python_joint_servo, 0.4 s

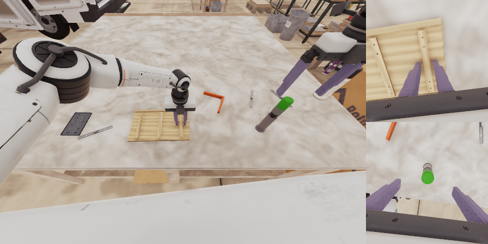R joints 87 74 -67 96 -89 110 28, 422 -446 266, 0 0 -100, -11 -99 0, 128. L joints 93 -7 -126 61 -67 61 -124, 500 -34 24, -1 0 -100, -8 -100 0, 30. Torso joints 355. Base. Camera 141 -8 552, 56 -6 -82, -11 -99 0
right.servo_j([1.514, 1.291, -1.165, 1.673, -1.547, 1.922, 0.497])
right.gripper.move(0.128)
left.servo_j([1.622, -0.116, -2.195, 1.065, -1.176, 1.061, -2.159])
left.gripper.move(0.030)
torso.move(0.355)
base.move(0.000, 0.000, 0.000)

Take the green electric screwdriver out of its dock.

left.servo_j([1.635, -0.113, -2.188, 1.073, -1.173, 1.068, -2.157])
